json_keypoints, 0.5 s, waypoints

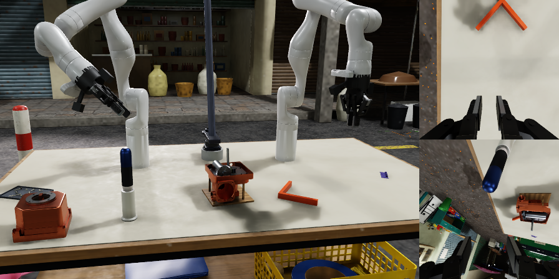R 516 -355 326, 38 68 -63, -93 25 -29, 50. L 490 390 272, 0 0 -100, -99 -14 0, 20. Camera 1592 -265 513, -96 15 -25, 16 99 0
{"right": {"points": [470.5, -436.3, 401.6, 548.2, -363.8, 335.7, 483.3, -346.6, 315.5]}, "left": {"points": [489.7, 390.3, 392.0, 470.0, 387.4, 272.0, 510.0, 393.0, 272.1]}}

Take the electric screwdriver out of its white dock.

{"right": {"points": [469.6, -490.3, 330.4, 555.5, -410.1, 287.8, 494.4, -375.8, 286.7]}, "left": {"points": [489.8, 390.2, 392.1, 470.0, 387.3, 272.1, 510.0, 392.9, 272.2]}}
